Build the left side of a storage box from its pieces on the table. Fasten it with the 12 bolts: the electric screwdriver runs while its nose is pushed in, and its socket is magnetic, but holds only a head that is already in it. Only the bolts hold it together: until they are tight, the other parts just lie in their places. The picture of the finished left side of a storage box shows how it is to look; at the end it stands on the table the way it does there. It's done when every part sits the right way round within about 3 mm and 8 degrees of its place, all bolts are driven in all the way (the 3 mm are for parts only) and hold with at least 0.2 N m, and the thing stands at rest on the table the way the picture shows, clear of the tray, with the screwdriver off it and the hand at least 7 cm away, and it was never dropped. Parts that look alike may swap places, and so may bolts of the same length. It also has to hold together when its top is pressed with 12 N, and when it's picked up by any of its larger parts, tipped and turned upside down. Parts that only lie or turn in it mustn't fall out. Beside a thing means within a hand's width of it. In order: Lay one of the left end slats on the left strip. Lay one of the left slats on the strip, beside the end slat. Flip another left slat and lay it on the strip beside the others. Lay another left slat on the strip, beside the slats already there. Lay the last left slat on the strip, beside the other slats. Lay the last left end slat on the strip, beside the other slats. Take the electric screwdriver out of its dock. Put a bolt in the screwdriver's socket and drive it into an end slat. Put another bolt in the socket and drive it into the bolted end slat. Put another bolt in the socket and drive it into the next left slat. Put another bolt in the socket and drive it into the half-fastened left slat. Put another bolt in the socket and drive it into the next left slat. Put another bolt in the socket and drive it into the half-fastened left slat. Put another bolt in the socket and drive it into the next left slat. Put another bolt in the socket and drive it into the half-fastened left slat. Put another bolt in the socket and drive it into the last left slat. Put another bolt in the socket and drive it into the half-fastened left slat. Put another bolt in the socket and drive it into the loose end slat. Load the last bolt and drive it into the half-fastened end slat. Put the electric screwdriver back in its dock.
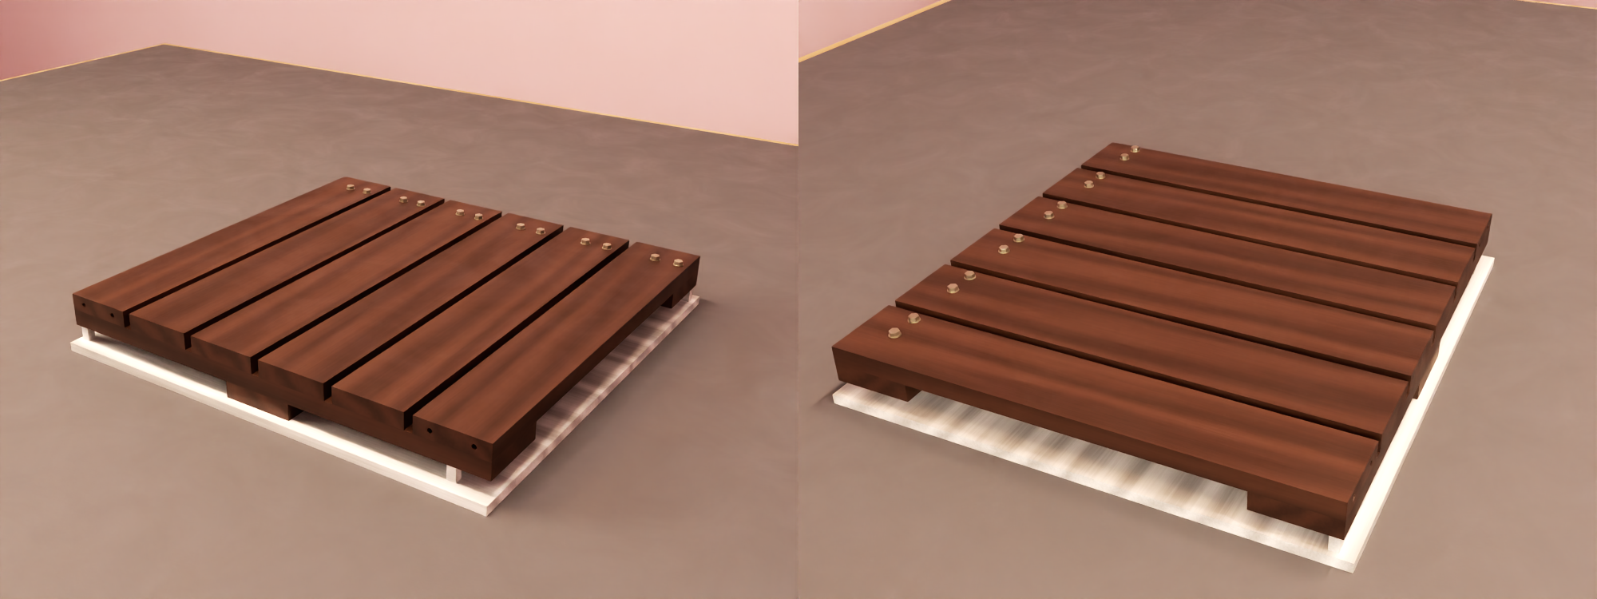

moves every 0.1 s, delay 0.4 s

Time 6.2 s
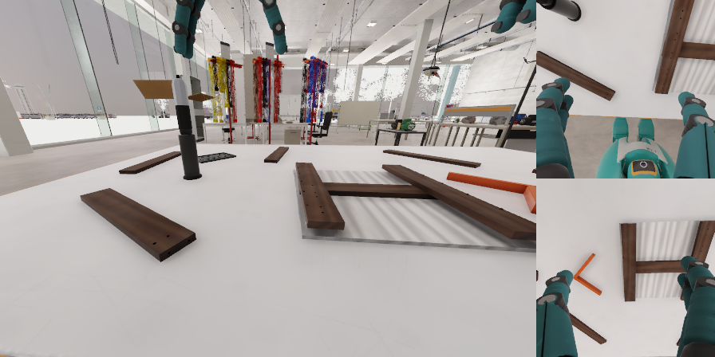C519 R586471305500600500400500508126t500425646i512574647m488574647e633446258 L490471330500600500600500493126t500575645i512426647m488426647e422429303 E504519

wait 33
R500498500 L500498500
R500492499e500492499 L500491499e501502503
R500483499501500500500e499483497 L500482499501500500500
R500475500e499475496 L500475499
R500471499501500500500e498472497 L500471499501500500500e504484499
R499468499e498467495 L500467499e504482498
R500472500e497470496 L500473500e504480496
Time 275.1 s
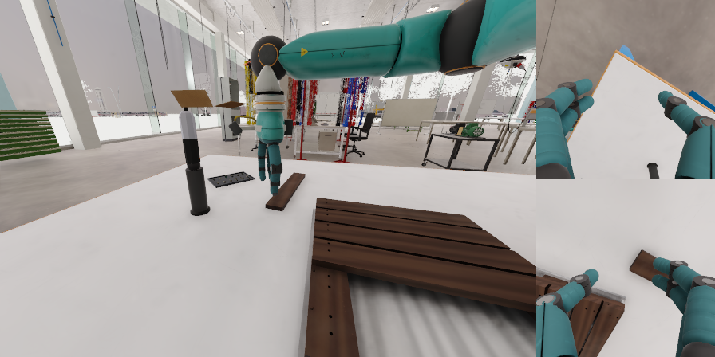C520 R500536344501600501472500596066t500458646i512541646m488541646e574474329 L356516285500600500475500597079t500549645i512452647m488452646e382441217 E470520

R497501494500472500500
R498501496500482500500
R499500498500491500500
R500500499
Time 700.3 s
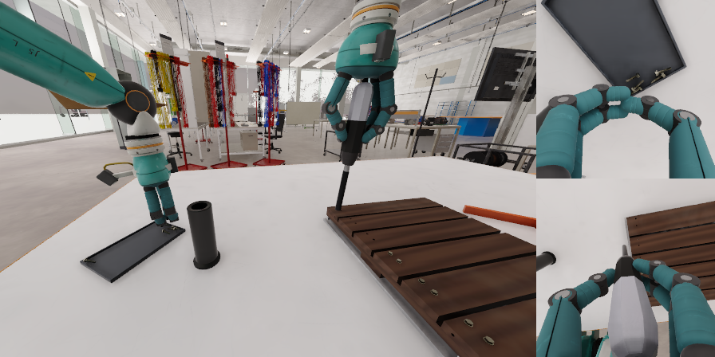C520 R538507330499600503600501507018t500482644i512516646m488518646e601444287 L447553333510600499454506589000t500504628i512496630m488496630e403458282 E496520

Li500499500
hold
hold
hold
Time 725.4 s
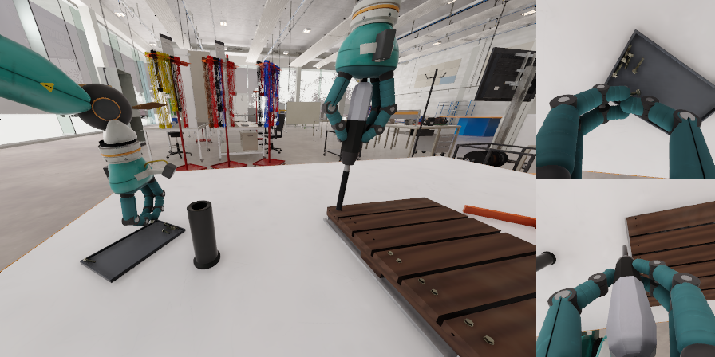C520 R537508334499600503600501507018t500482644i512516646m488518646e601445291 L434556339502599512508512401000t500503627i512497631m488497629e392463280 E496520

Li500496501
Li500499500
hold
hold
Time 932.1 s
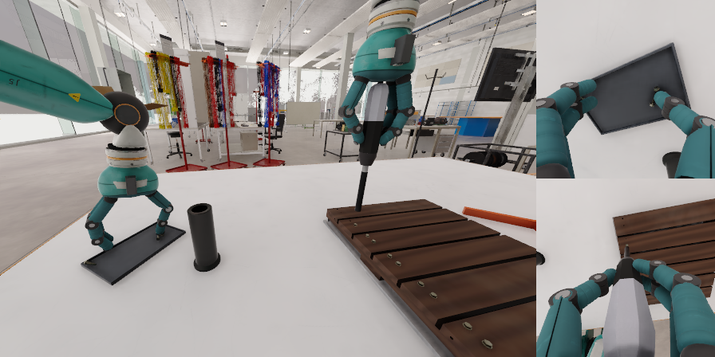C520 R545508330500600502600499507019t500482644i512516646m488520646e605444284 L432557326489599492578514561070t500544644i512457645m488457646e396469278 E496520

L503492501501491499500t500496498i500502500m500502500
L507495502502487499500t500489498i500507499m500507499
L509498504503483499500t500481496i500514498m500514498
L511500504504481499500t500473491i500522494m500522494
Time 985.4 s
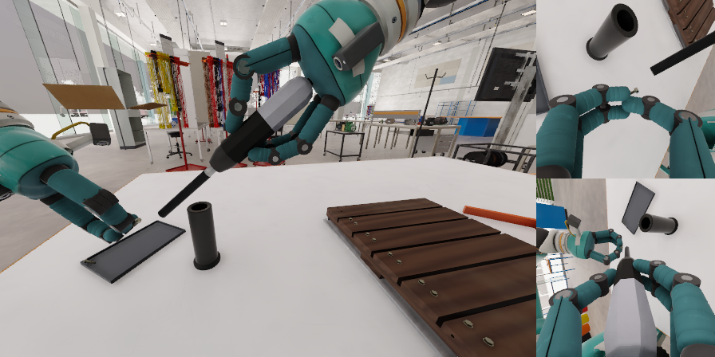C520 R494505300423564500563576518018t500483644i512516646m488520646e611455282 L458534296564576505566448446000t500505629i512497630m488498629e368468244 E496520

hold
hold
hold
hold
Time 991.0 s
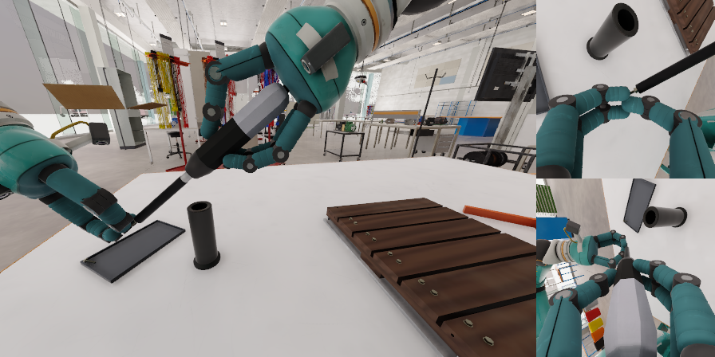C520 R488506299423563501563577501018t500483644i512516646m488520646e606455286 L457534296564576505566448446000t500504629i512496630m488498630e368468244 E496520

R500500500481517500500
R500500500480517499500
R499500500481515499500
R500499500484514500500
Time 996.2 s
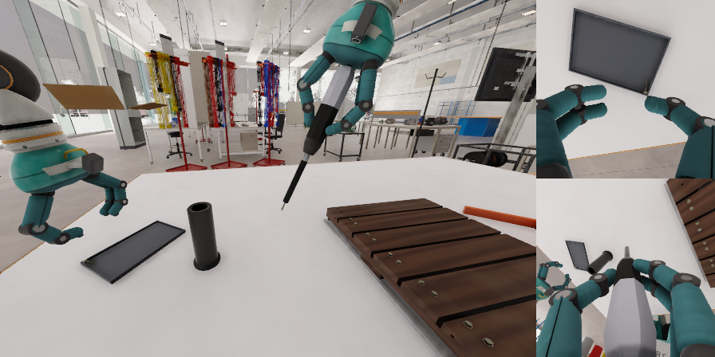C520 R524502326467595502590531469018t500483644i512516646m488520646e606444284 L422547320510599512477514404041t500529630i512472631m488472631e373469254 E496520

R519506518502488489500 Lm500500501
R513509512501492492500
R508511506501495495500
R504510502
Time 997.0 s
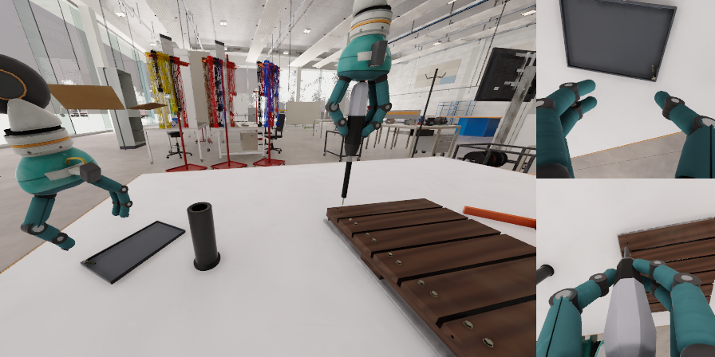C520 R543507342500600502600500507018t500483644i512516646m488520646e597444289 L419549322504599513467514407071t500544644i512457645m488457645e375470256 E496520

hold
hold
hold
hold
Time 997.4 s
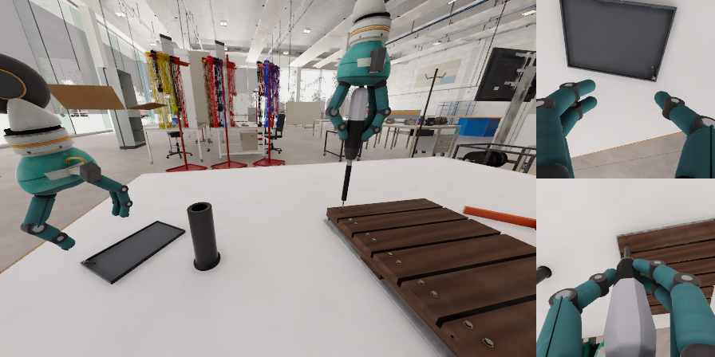C520 R543508342500600503600500507018t500483644i512516646m488520646e598445289 L419549322504599513467514407071t500544644i512457645m488457645e375470256 E496520

hold
hold
hold
hold
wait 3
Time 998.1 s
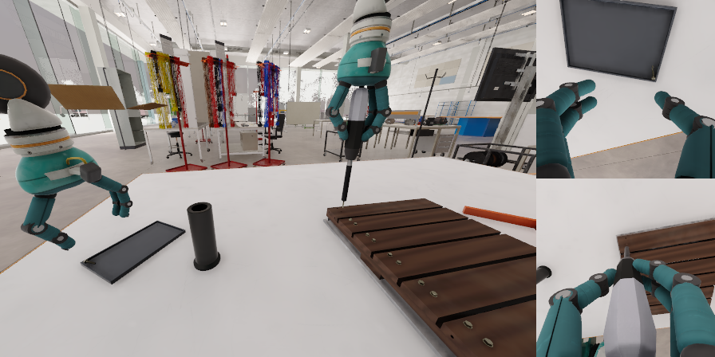C520 R543508342500600503600500507018t500483644i512516646m488520646e598445289 L419549322504599513467514407071t500544644i512457645m488457645e375470256 E496520

hold
hold
hold
hold
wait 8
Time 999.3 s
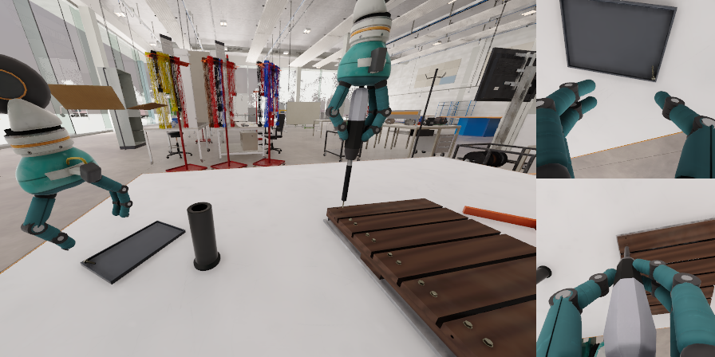C520 R543508342500600503600500507018t500483644i512516646m488520646e598445289 L419549322504599513467514407071t500544644i512457645m488457645e375470256 E496520

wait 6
R500499501
R500500501
R500502502
R500503502
R500504502
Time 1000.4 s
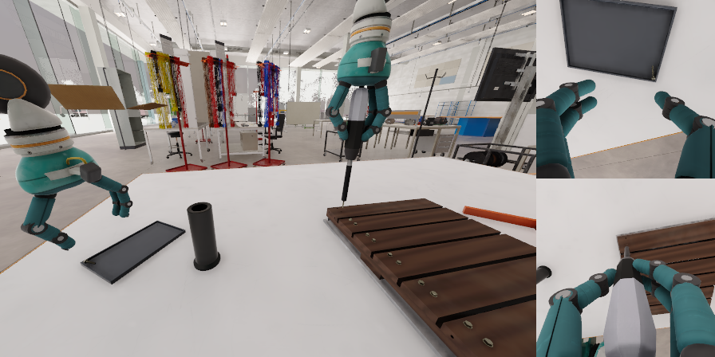C520 R543508342500600503600500507018t500483644i512516646m488520646e598445289 L419549322504599513467514407071t500544644i512457645m488457645e375470256 E496520

R499504501
R499504501
R500503500
R501503499
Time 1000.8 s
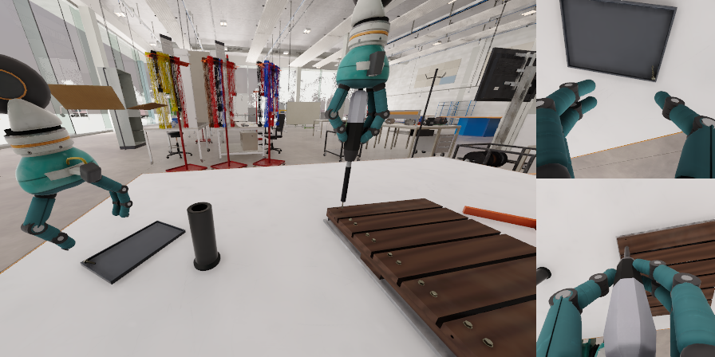C520 R543509343500600503600500507018t500483644i512516646m488520646e597446289 L419549322504599513467514407071t500544644i512457645m488457645e375470256 E496520

R501503499
hold
R500500500
hold
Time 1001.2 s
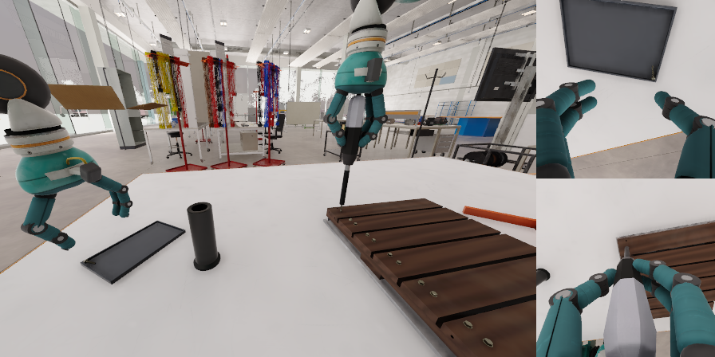C520 R543512343500600503600500507018t500483644i512516646m488520645e597447290 L419549322504599513467514407071t500544644i512457645m488457645e375470256 E496520

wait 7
Rt500526488
R500500500t500525488m500477490
R500502500t500524489i500479491
R500504500m500478491
R500506500t500517493i500486494m500485494
R500505500t500505499i500496499m500495499
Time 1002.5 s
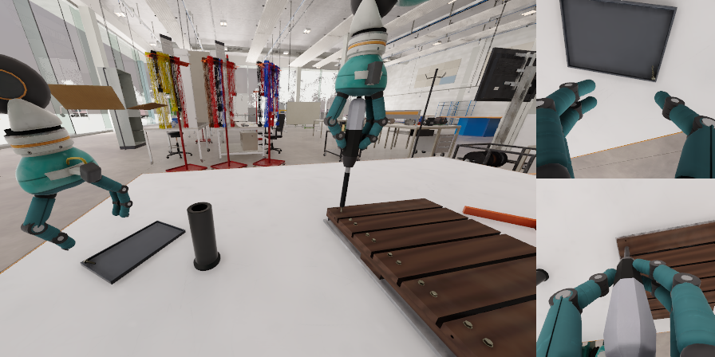C520 R543513343500600503600500507018t500483644i512516646m488520645e597447290 L419549322504599513467514407071t500544644i512457645m488457645e375470256 E496520

R500503500t500499500i500501500m500501500
R500503499t500499500i500502500m500501500
R500504500t500504499i500497499m500497499
Rt500515495i500488497m500488497
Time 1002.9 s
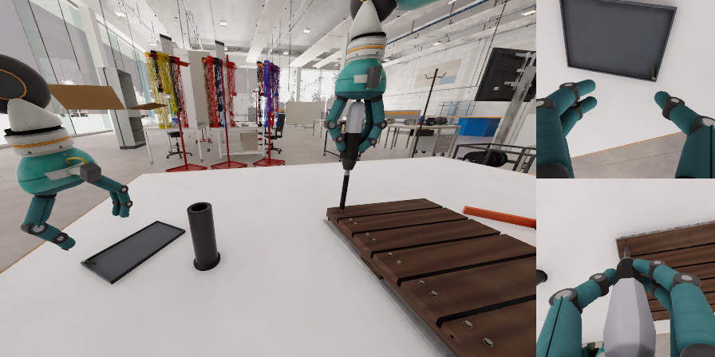C520 R543514343500600503600500507019t500482644i512516646m488520646e597448290 L419549322504599513467514407071t500544644i512457645m488457645e375470256 E496520

R500503500t500525488i500480492m500480493
Rt500529485i500477490m500476491
Rt500527486i500478491m500478492
R500503500t500525487i500479491m500479492
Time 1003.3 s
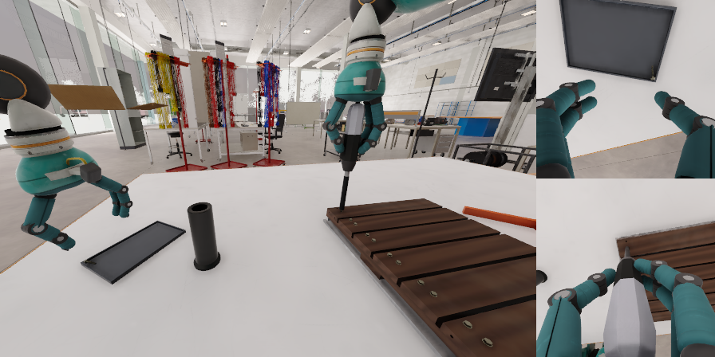C520 R543515343500600503600500507022t500481645i512518646m488522646e597449290 L419549322504599513467514407071t500544644i512457645m488457645e375470256 E496520

R500504500t500524488i500480492m500480493
R500505499i500481492
R501506499e500499500
R501506500m500481493
R501506500t500523489i500481493
hold
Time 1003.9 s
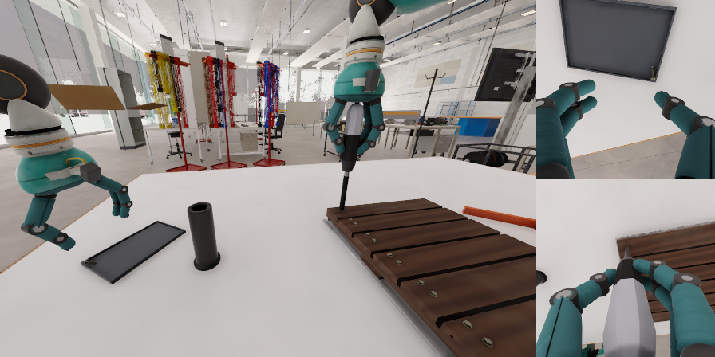C520 R543515343500600503600500507019t500483644i512517646m488520646e597449290 L419549322504599513467514407071t500544644i512457645m488457645e375470256 E496520

R501506499
R501507499
hold
Ri500482493
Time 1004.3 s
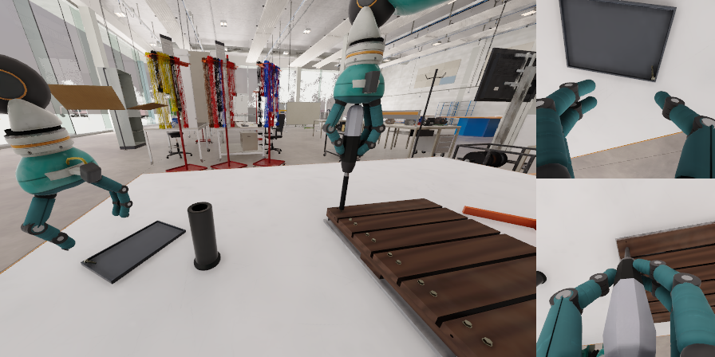C520 R543516343500600503600500507019t500483644i512517646m488520646e597448290 L419549322504599513467514407071t500544644i512457645m488457645e375470256 E496520

R501507500
hold
hold
hold
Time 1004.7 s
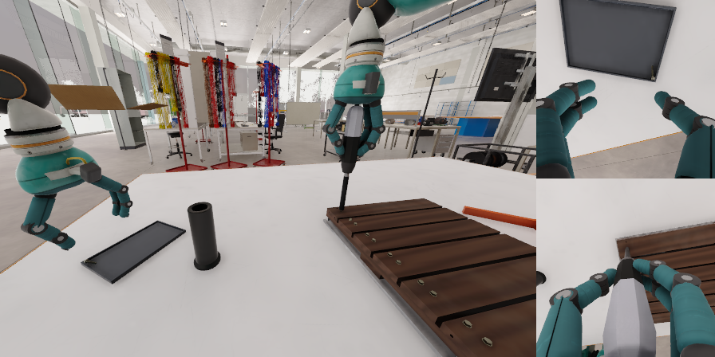C520 R543516343500600503600500507019t500483644i512517646m488520646e597448290 L419549322504599513467514407071t500544644i512457645m488457645e375470256 E496520

R501507500
hold
hold
R501507499
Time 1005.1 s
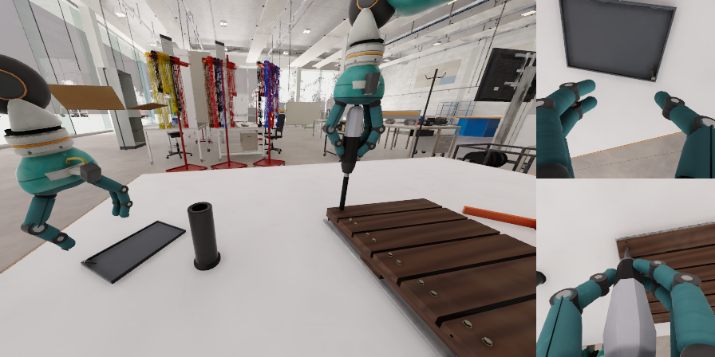C520 R543516343500600503600500507019t500483644i512517646m488520646e597448290 L419549322504599513467514407071t500544644i512457645m488457645e375470256 E496520

hold
R501508500
hold
hold
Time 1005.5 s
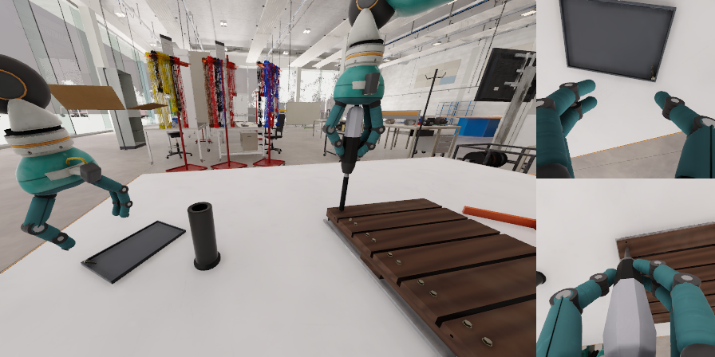C520 R543516343500600503600500507019t500483644i512517646m488520646e597448291 L419549322504599513467514407071t500544644i512457645m488457645e375470256 E496520

R501508499
hold
hold
R501509500
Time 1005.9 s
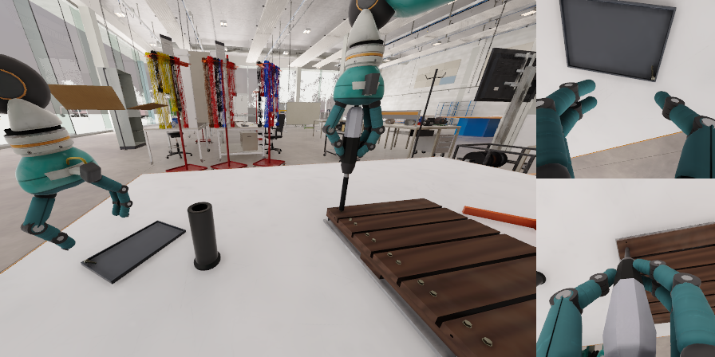C520 R543516343500600503600500507019t500483644i512517646m488520646e597448291 L419549322504599513467514407071t500544644i512457645m488457645e375470256 E496520

hold
R501509499
hold
R502509500
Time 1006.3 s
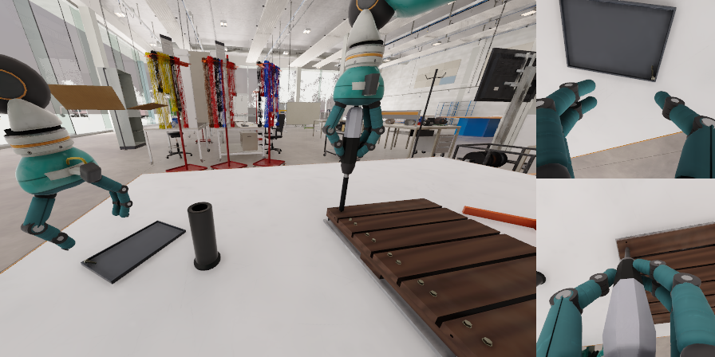C520 R543516343500600503600500507019t500483644i512517646m488520646e597448291 L419549322504599513467514407071t500544644i512457645m488457645e375470256 E496520

R502510500
hold
hold
hold
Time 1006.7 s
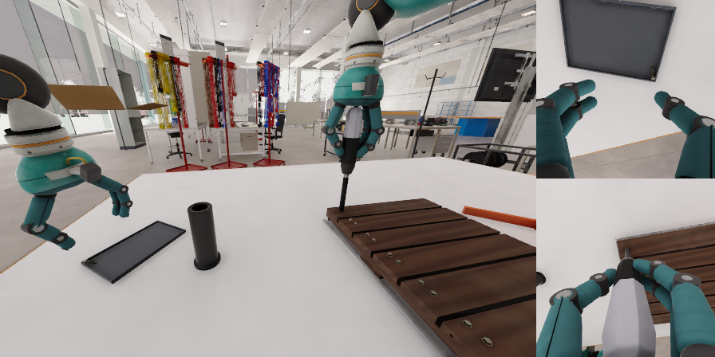C520 R543517343500600503600500507019t500483644i512517646m488520645e597449291 L419549322504599513467514407071t500544644i512457645m488457645e375470256 E496520

R501510499i500481493
hold
hold
R502510499
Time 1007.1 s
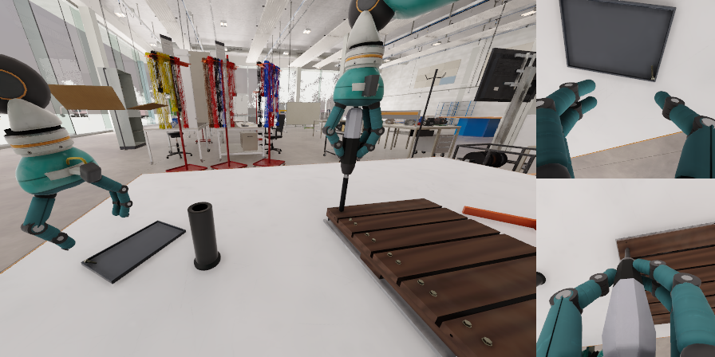C520 R543517343500600503600500507019t500483644i512517646m488520645e597449291 L419549322504599513467514407071t500544644i512457645m488457645e375470256 E496520

hold
R502510499
R502511499
R501511499
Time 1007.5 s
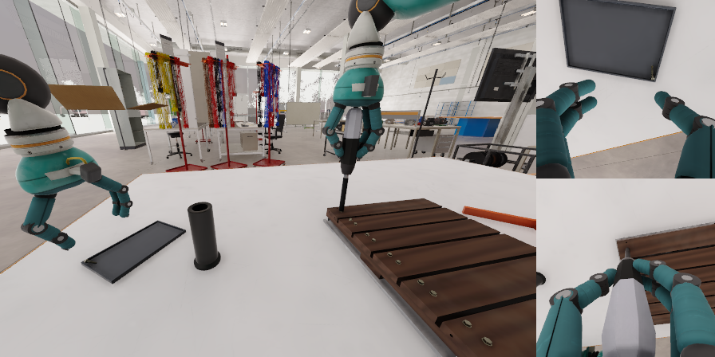C520 R543517343500600504600500507019t500483644i512516646m488520645e597449291 L419549322504599513467514407071t500544644i512457645m488457645e375470256 E496520

hold
Ri500482493m500482494
R502511499
hold
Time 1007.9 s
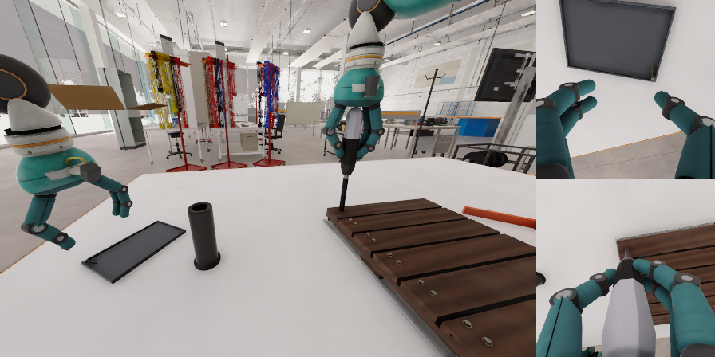C520 R543517343500600504600500507018t500483644i512516646m488520645e597449291 L419548322504599513467514407071t500544644i512457645m488457645e375470256 E496520

R502511500
hold
R501511499
R501512499
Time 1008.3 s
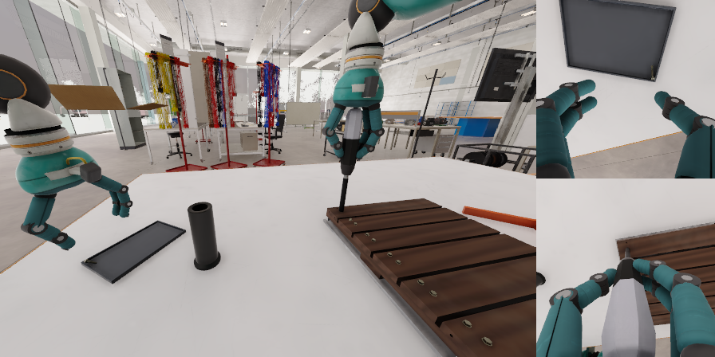C520 R543517343500600504600500507018t500483644i512516646m488520645e597449291 L419549322504599513467514407071t500544644i512457645m488457645e375470256 E496520

hold
R502512499
hold
hold
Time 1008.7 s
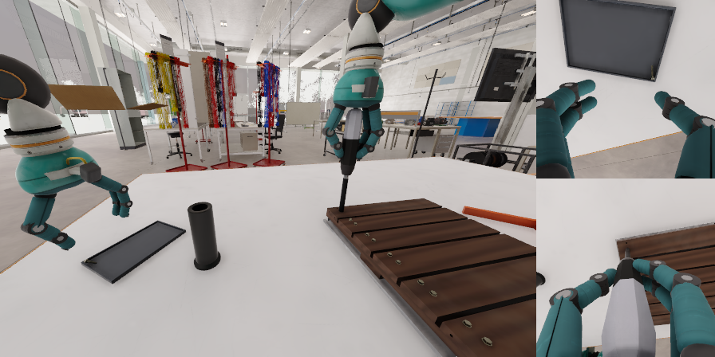C520 R543517343500600504600500507018t500483644i512516646m488520645e597449291 L419549322504599513467514407071t500544644i512457645m488457645e375470256 E496520

hold
R502512499
Rm500481494
hold
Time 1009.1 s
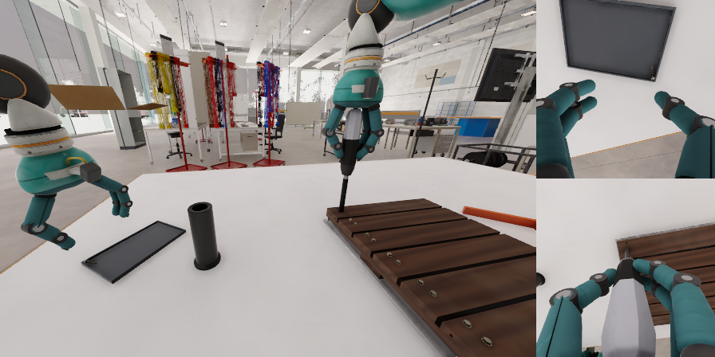C520 R543518343500600504600500507018t500483644i512516646m488520645e597449291 L419549322504599513467514407071t500544644i512457645m488457645e375470256 E496520

hold
hold
hold
hold
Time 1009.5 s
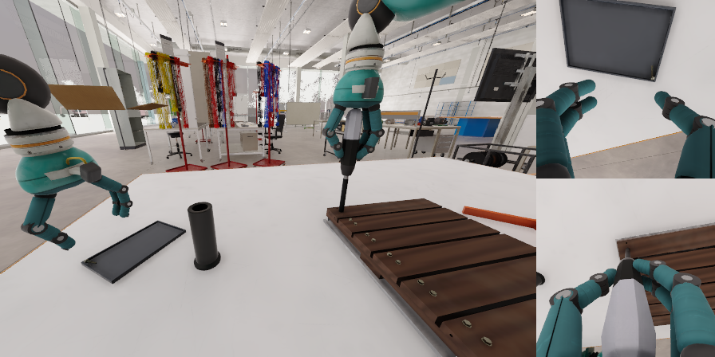C520 R543518343500600504600500507019t500483644i512516646m488520645e597449291 L419548322504599513467514407071t500544644i512457645m488457645e375470256 E496520

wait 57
R501511499 L502502501
R501509499 L504505500
R501506500 L506509498
R502502500 L509513497
R501496499t500527486i500479491m500478492 L508514497
R501489499t500528485 L505514498
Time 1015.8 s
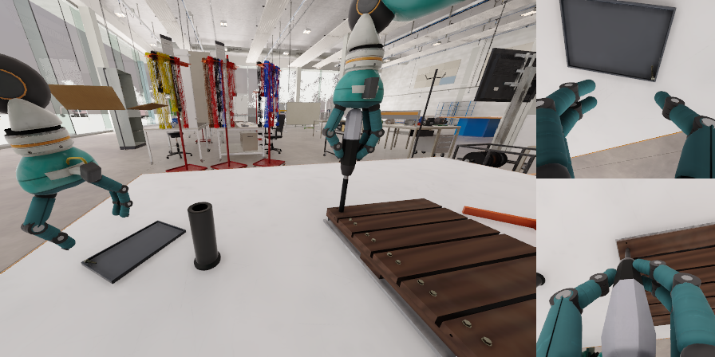C520 R543518343500600504600500507019t500483644i512516646m488520645e597449291 L419549322504599513467514407071t500544644i512457645m488457645e375470256 E496520

R501485499i500478490m500477491 L503511499
R500480500 L502508500
R500484500 L502506502
R500488500 L503504504
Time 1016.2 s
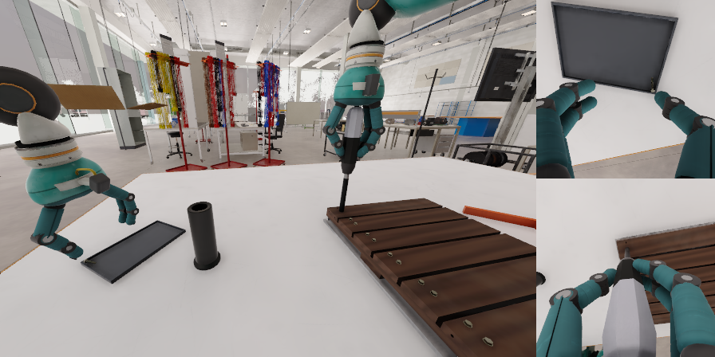C520 R543516343500600503600500507019t500483644i512516646m488520646e597448290 L422553321504599513467514407071t500544644i512457645m488457645e375472257 E496520

R500494500 L504502506
L505501507
L507501509t500497500
L508501510t500494500
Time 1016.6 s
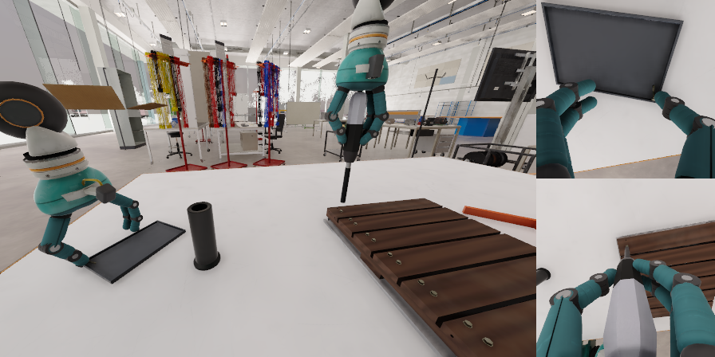C520 R543509343500600503600500507018t500483644i512516646m488520646e597446290 L423557321504599513467514407071t500544644i512457645m488457645e376475258 E496520

L508501511t500490500
L508499511t500486501
L507496510501498499500t500483501
L506492508502496498500i500502499m500501499
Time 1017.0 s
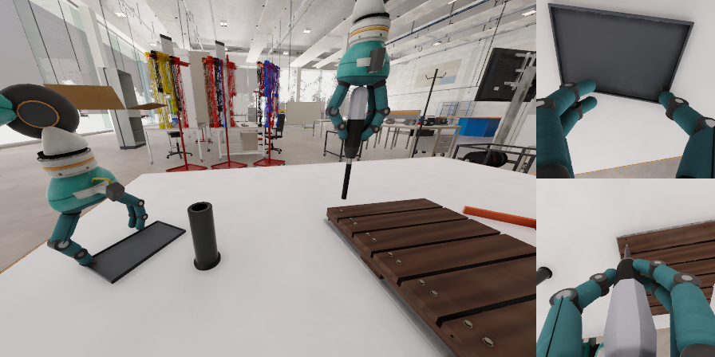C520 R543508343500600503600500507018t500483644i512516646m488520646e597445289 L425557323504599512467513407078t500552644i512457645m488457645e378476261 E496520

L503490504501488498500t500491501i500504499m500504499
L500493498498476498500t500493501i500510497m500510497
L500496495497465497500t500486499i500515496m500515496
L501499495496456496500t500475495i500520494m500520494
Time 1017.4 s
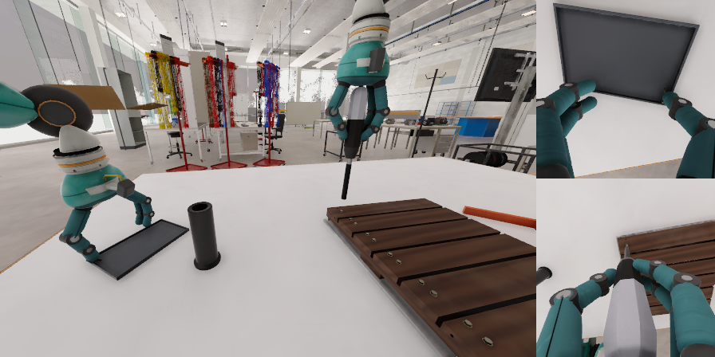C520 R543508343500600503600500507018t500483644i512516646m488520646e597445290 L427556326504599511467512406077t500551644i512457645m488457645e381476264 E496520

L501500496495451496500t500482495i500513495m500513495e501500502
L501500496495449496500t500485494i500510495m500510495
R500499500 L501500495496449497500t500499498i500501497m500501497
L501499495497450498500t500522501i500494493m500494493
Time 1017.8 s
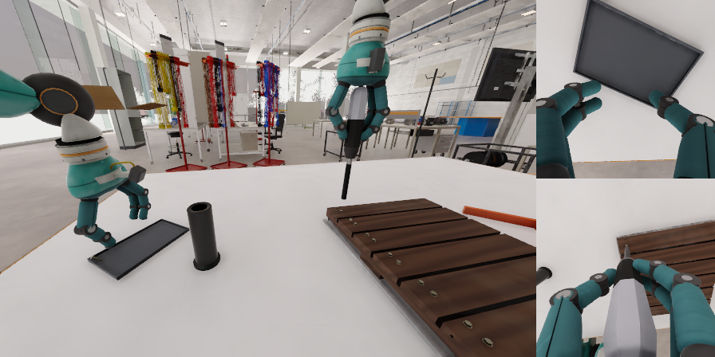C520 R543508343500600503600500507018t500483644i512516646m488520646e597445289 L428553327503599511500511401052t500535645i512466642m488466642e381476263 E496520

L501500495497449498500t500516495i500492494m500492494
L500501495496449498500t500508490i500496496m500496496
L500501496496449499500t500505492i500512499m500512499
L500500496497450500500t500495495i500512500m500512500e503499503
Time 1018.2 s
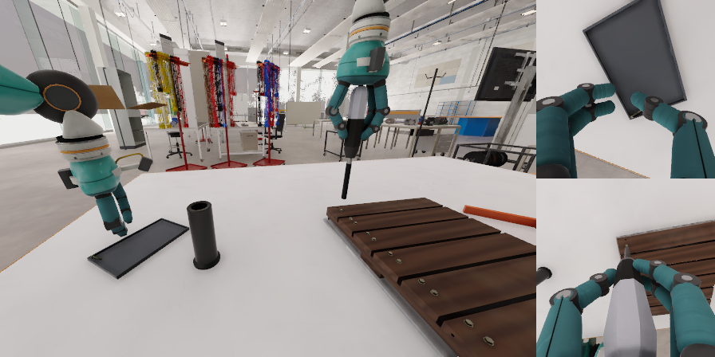C520 R543508343500600503600500507018t500483644i512516646m488520646e597445289 L428552325502600507568504427017t500515639i512481636m488481636e381476264 E496520

L501499496497449501500t500493498i500512500m500512500
L501499496497449501500i500505500
L501500496498450501500t500488500i500503500
L501500496498449502500t500489500
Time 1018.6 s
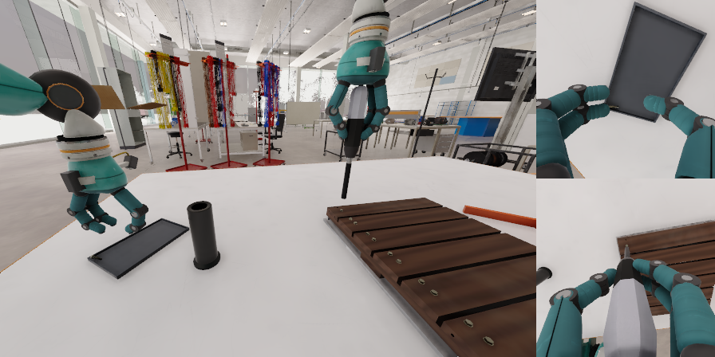C520 R543508343500600503600500507018t500483644i512516646m488520646e597445289 L428552323501600503600499494036t500530631i512477631m488477631e382477265 E496520

L501500495498449503500t500499499i500503499m500502499
L501500495498449503500t500496496i500507497m500506497
L501500496498451503500t500491493i500510494m500510494
L501500496499453504500
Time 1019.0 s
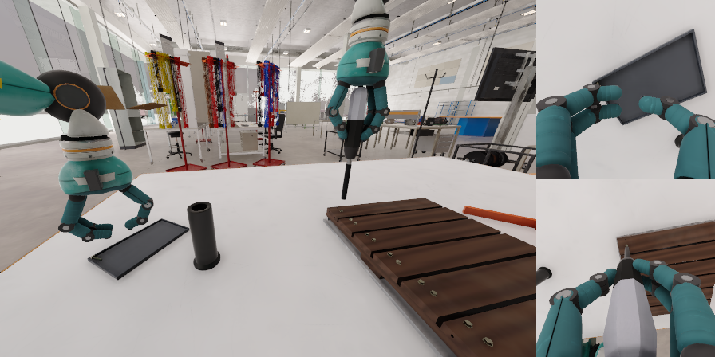C520 R543508343500600503600500507018t500483644i512516646m488520646e597445289 L428552321499600499577502564017t500522630i512488631m488488631e382478265 E496520

L500500497499461504500t500494497i500504498m500504498e502499503
L500500498499473503500t500503506i500492505m500492505
L500500498500485501500t500504506
L501500499500494500500
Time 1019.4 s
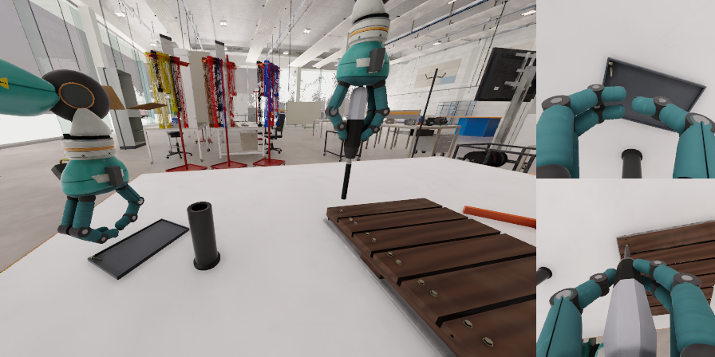C520 R543508343500600503600500507018t500483644i512516646m488520646e597445289 L429552319497600494513506599002t500513626i512494628m488494628e383479266 E496520

L500500500m500497501
hold
hold
hold
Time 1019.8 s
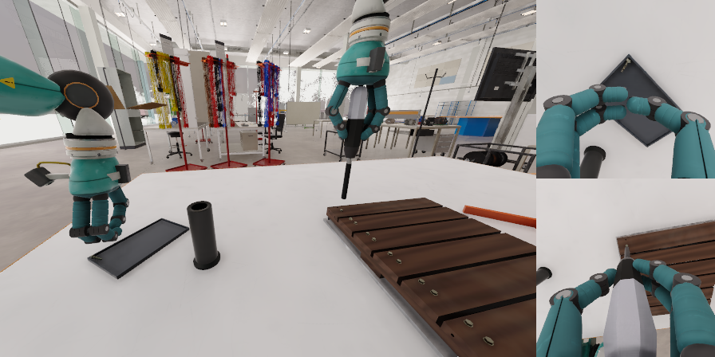C520 R543508343500600503600500507018t500483644i512516646m488520646e597445289 L429552318496600492470506595002t500511628i512492629m488492630e384479267 E496520

hold
hold
hold
hold
hold
hold
hold
hold
hold
hold
hold
Rm500476490
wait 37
L499500500500503500500t500501500i500499500m500499500
L499500500500508499500
L498499501501517498500t500503500i500497500m500497500
L498499502501528498500i500497500
